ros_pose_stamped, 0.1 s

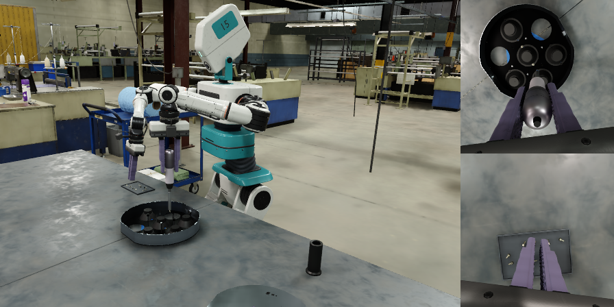R 484 -123 822, 16 1 -99, 3 -100 -1, 9. L 480 359 1005, 1 0 -100, -98 20 -1, 36. Base. Camera 932 1531 1409, -49 -83 -27, -86 50 3
right_pose: {position: {x: 0.4836, y: -0.1233, z: 0.8217}, orientation: {x: -0.997, y: -0.014, z: -0.079, w: 0.004}}
right_gripper: {position: 0.0091}
left_pose: {position: {x: 0.4796, y: 0.3593, z: 1.0049}, orientation: {x: -0.633, y: 0.774, z: -0.004, w: 0.004}}
left_gripper: {position: 0.0356}
base: {forward: 0.0000, left: 0.0000, turn_left: 0.000}

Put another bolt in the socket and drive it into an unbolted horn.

right_pose: {position: {x: 0.4892, y: -0.1379, z: 0.8117}, orientation: {x: -0.981, y: -0.126, z: -0.143, w: 0.019}}
right_gripper: {position: 0.0088}
left_pose: {position: {x: 0.4829, y: 0.3711, z: 0.9813}, orientation: {x: -0.633, y: 0.774, z: -0.006, w: 0.004}}
left_gripper: {position: 0.0004}
base: {forward: -0.0001, left: 0.0001, turn_left: 0.000}
